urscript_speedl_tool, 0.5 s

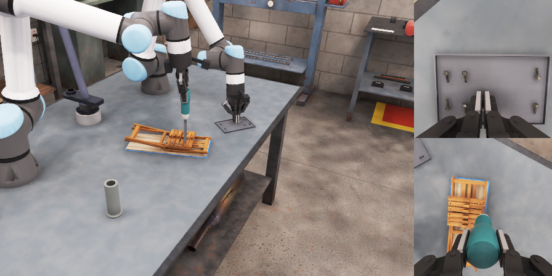R -60 526 1191, 11 99 1, -2 1 -100, 34. L 149 742 1446, 9 98 -19, -90 0 -43, 2. Camera 772, 2 51 86, 100 -3 0

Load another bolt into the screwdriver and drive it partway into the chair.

speedl(in_tool([-0.001, -0.002, 0.014, 0.00, 0.00, 0.00]), a=5) # right
rq_move(255) # right
speedl(in_tool([0.000, 0.000, 0.000, 0.00, 0.00, 0.00]), a=5) # left
rq_move(255) # left
